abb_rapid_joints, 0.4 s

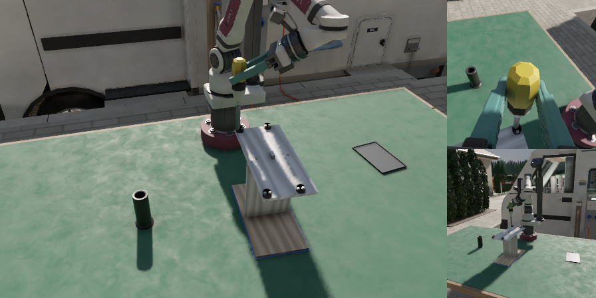R joints -20 17 97 -95 144 -99, 269 -50 355, -37 -76 -53, -90 44 0, 33. Camera 1079 -308 745, -78 22 -58, 27 96 0
MoveAbsJ [-20.5,16.9,96.5,-94.9,143.6,-99.2], vmax, fine, tool0;
g_MoveTo 32.7;

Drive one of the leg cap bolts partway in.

MoveAbsJ [-20.6,16.5,96.3,-95.9,144.7,-100.3], vmax, fine, tool0;
g_MoveTo 0.0;
